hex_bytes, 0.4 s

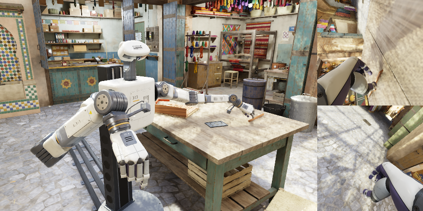R -60 357 505, 0 100 0, 58 0 -82, 21, tips 15 22 125, 15 72 125, 7 43 75, -10 40 66, -21 39 59. L 719 568 1614, 53 71 47, -66 0 75, 12, tips 15 -27 124, 15 -66 126, 6 -43 74, -10 -40 66, -21 -39 60. Base. Camera 609, 0 28 96, 100 1 0

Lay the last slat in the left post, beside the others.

800800800800800800C8B8008008008008008008008008008008008008008008008057D283B8077F57FBDF6800800800800800800800800800800800800800800800800800800
